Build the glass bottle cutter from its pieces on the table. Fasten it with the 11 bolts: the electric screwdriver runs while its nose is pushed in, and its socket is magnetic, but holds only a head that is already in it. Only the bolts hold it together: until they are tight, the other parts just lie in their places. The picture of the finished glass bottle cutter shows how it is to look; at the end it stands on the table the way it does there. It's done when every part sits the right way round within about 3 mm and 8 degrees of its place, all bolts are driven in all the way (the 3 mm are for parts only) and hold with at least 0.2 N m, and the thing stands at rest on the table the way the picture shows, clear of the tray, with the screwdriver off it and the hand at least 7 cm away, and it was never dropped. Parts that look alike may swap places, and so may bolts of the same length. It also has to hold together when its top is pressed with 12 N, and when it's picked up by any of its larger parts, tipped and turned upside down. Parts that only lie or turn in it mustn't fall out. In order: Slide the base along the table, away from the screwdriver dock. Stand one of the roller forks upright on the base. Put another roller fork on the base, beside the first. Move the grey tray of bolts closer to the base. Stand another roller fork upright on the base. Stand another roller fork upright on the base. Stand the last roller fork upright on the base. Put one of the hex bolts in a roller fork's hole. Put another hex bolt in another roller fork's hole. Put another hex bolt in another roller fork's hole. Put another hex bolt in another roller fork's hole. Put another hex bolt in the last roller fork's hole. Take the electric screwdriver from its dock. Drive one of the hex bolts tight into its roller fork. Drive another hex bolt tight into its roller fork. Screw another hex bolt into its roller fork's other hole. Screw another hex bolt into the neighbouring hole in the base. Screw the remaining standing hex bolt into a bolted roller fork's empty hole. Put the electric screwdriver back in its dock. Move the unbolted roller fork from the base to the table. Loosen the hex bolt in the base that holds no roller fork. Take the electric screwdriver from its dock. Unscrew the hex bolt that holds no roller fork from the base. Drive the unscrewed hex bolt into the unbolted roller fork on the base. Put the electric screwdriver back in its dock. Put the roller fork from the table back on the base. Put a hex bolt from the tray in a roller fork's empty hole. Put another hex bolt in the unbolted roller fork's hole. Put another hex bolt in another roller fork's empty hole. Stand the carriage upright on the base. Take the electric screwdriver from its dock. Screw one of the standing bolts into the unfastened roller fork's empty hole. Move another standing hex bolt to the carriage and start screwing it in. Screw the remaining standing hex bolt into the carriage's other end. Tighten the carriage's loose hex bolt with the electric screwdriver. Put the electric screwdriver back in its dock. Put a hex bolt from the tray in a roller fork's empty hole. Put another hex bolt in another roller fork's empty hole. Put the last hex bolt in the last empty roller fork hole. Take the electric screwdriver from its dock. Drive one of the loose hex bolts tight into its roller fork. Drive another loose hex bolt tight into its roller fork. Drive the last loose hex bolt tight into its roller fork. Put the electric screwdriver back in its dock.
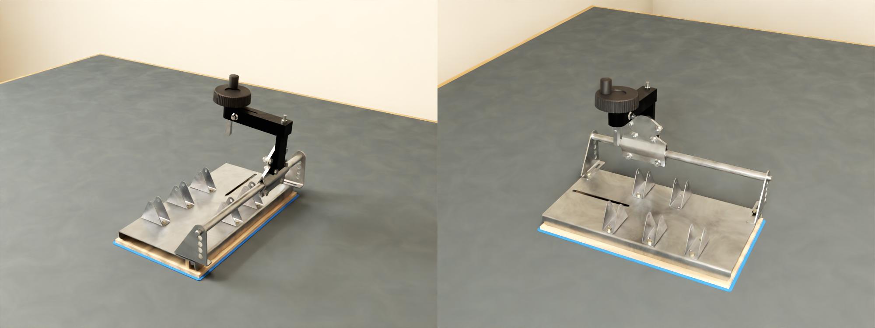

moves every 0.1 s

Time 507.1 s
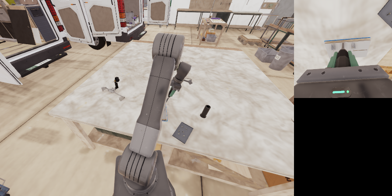C543 R547649418472596504495503400032e520539353

R510502497502500510500
hold
R499499498
R499499497500500500500
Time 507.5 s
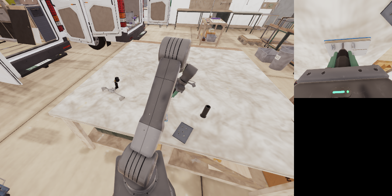C543 R549651418464593506494504400032e524542354

R499500497
hold
hold
R498499499499499499500
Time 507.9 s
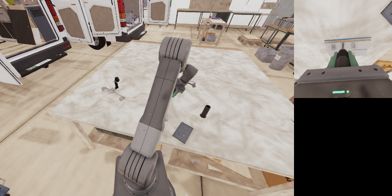C543 R550651418463593507494505400032e524541354

R492497500498499493500
R486494501497500487500
R481494501497500483500
R479496502497500482500
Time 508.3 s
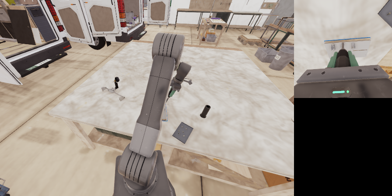C543 R546649418475597504495503400032e516537353

R480497502497500483500
R481497502497500484500
R488498500498500489500
R495499499
